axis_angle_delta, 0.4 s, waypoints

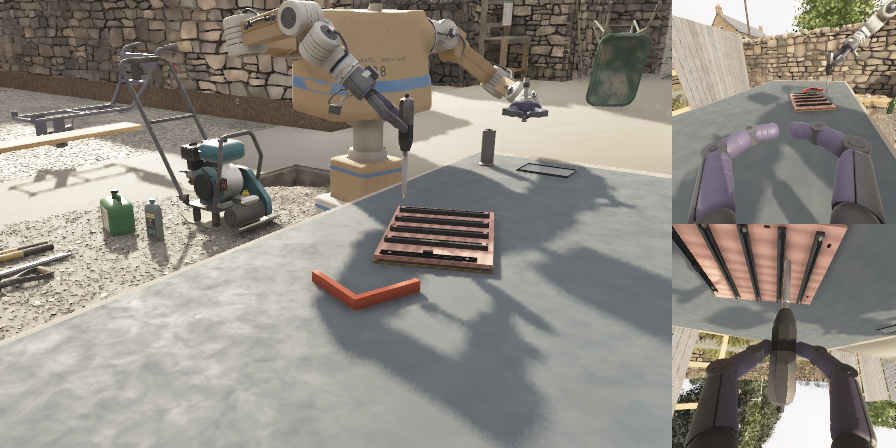R 560 -388 981, 57 47 -67, -65 76 -2, 22, tips 0 -20 146, 0 19 144. L 454 181 934, 58 -81 0, -81 -58 0, 9, tips 0 13 130, 0 -13 130. Base. Camera 1462 -1262 1196, -75 58 -33, 61 79 0

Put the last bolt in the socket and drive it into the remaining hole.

right position: 0.1 -1.7 -3.7; rotation: 0.04 0.14 -0.99 0.7; gripper: 0.7; thumb: 0.0 3.2 -1.6; index: 0.0 -4.4 -2.9
left position: -0.5 1.9 -0.4; rotation: -0.68 -0.68 0.28 0.2; gripper: 0.9; thumb: 0.0 0.0 0.0; index: 0.0 0.0 0.0
base: 0.0 0.0 0.0
